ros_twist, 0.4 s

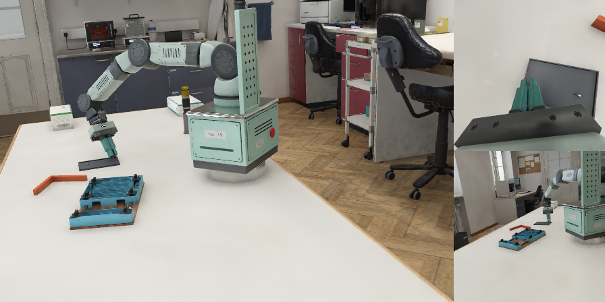R 516 35 789, -54 20 -82, 35 94 0, 6. Camera -783 1411 1347, 48 -83 -30, -87 -48 -6

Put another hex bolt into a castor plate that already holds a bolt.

twist: {linear: {x: -0.028, y: 0.033, z: 0.003}, angular: {x: -0.01, y: 0.01, z: -0.63}}
gripper: {position: 0.000}
